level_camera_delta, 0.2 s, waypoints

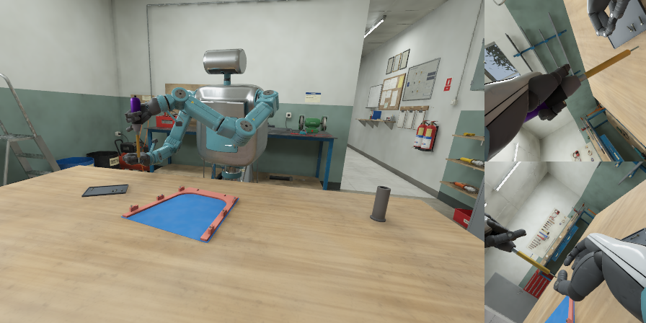R -409 215 863, 57 -18 -80, -81 0 -58, 5, tips 18 33 106, 18 61 108, 6 43 74. L -402 64 769, -31 35 -89, 94 -5 -34, 0, tips 66 -95 79, 21 -30 75, 5 -27 62. Base. Camera 353, 1 24 97, 100 -4 0

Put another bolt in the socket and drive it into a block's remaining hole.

R484509512508501505496t500504498i501497498m500500498 L517531467501489500501t499500501i500500492m500495495
